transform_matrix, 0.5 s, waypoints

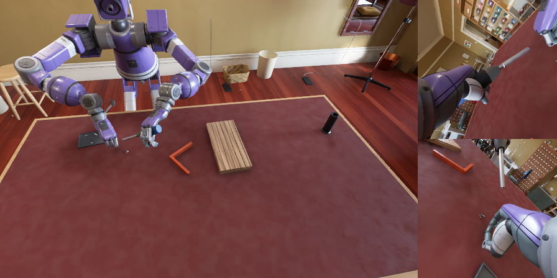R 562 -70 17, 0 -1 -100, 91 41 -1, 0, tips 18 41 105, 19 53 107, 7 45 63, -10 43 56. L 694 136 143, 52 2 -85, -57 75 -33, 0, tips 18 -65 116, 21 -75 125, 5 -43 122, -13 -61 121. Base. Camera 1299 254 789, -67 12 -73, 16 99 2
right matrix: -0.410 0.912 0.000 0.562 0.912 0.410 -0.015 -0.070 -0.013 -0.006 -1.000 0.017; gripper: 0.000; thumb: 0.018 0.041 0.105; index: 0.019 0.053 0.107; middle: 0.007 0.045 0.063; ring: -0.010 0.043 0.056
left matrix: -0.636 -0.571 0.519 0.694 -0.657 0.754 0.023 0.136 -0.404 -0.326 -0.854 0.143; gripper: 0.000; thumb: 0.018 -0.065 0.116; index: 0.021 -0.075 0.125; middle: 0.005 -0.043 0.122; ring: -0.013 -0.061 0.121
base: 0.000 0.000 0.000

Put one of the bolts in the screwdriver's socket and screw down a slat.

right matrix: -0.293 0.955 0.044 0.569 0.952 0.287 0.103 -0.065 0.086 0.072 -0.994 0.035; thumb: 0.018 0.045 0.103; index: 0.020 0.049 0.105; middle: 0.007 0.045 0.064
left matrix: -0.634 -0.573 0.519 0.694 -0.659 0.752 0.026 0.136 -0.405 -0.325 -0.854 0.144; thumb: 0.021 -0.094 0.093; index: 0.021 -0.065 0.124; middle: 0.005 -0.037 0.118
